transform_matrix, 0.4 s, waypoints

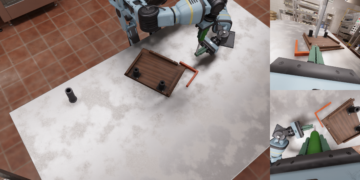R 502 -15 1028, -1 0 -100, 1 -100 0, 33. L 503 8 843, 0 -100 -10, -100 0 0, 2. Base. Camera 998 -805 1961, -39 28 -88, 57 82 1
right matrix: 1.000 0.009 -0.015 0.502 0.009 -1.000 0.002 -0.015 -0.015 -0.003 -1.000 1.028; gripper: 0.033
left matrix: 0.000 -1.000 0.003 0.503 -0.095 -0.003 -0.995 0.008 0.995 0.000 -0.095 0.843; gripper: 0.002
base: 0.000 0.000 0.000

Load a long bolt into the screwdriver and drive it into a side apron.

right matrix: 1.000 0.008 -0.012 0.504 0.008 -1.000 0.004 -0.015 -0.012 -0.005 -1.000 1.025; gripper: 0.000
left matrix: 0.001 -1.000 0.011 0.503 -0.064 -0.012 -0.998 0.001 0.998 0.000 -0.064 0.844; gripper: 0.000
